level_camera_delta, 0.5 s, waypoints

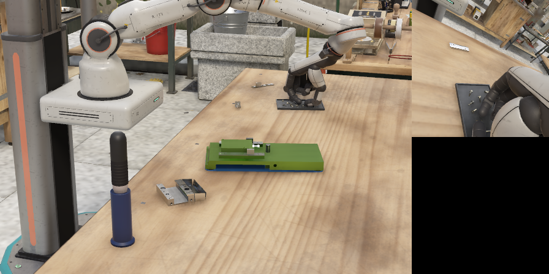R 311 651 2085, 0 100 0, -75 0 67, 1, tips 24 50 154, 26 83 157, 9 62 105, -14 57 94, -30 55 84. Base. Camera 1415, 0 34 94, 100 0 0

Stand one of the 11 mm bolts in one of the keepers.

R500504501500500500499t500500500i500500500m500500500r500500500l500500500
